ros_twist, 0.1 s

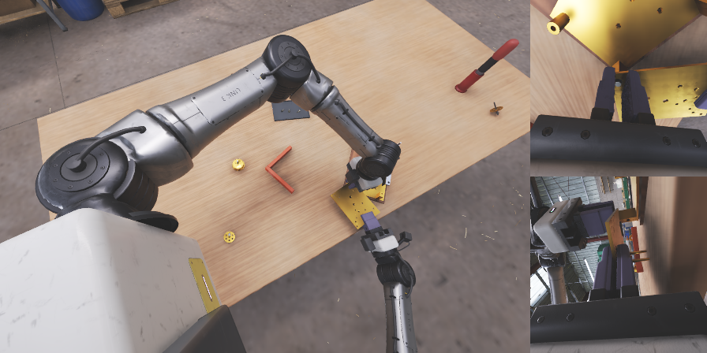R 533 11 39, 17 98 1, 0 1 -100, 3. L 558 125 57, 0 0 -100, -21 -98 0, 12. Base. Head 62 68. Camera 187 50 700, 17 33 -93, 88 -47 0

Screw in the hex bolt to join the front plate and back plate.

right_twist: {linear: {x: 0.000, y: 0.000, z: 0.000}, angular: {x: 0.00, y: 0.00, z: 0.00}}
right_gripper: {position: 0.000}
left_twist: {linear: {x: -0.002, y: 0.000, z: 0.007}, angular: {x: 0.00, y: 0.01, z: 1.99}}
left_gripper: {position: 0.012}
cmd_vel: {linear: {x: 0.000, y: 0.000}, angular: {z: 0.00}}
head: {pan: 0.00, tilt: 0.00}
